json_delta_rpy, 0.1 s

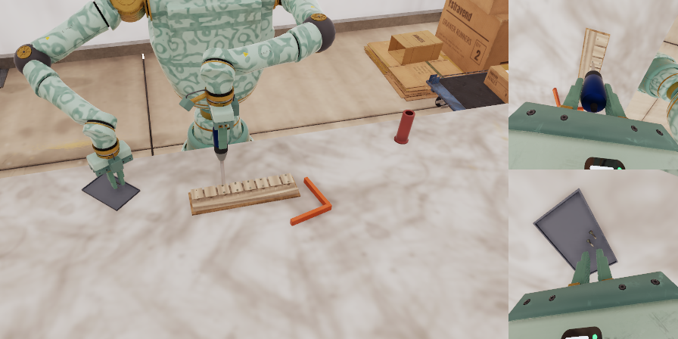R 390 -353 797, 0 1 -100, -45 89 1, 13. L 486 -52 985, 0 -2 -100, -100 -1 0, 37. Base. Camera 1365 -165 1711, -71 16 -69, 22 98 0

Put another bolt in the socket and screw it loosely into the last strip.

{"right": {"position": {"x": -2.6, "y": -2.0, "z": -3.7}, "grip": 0.13}, "left": {"grip": 0.25}}
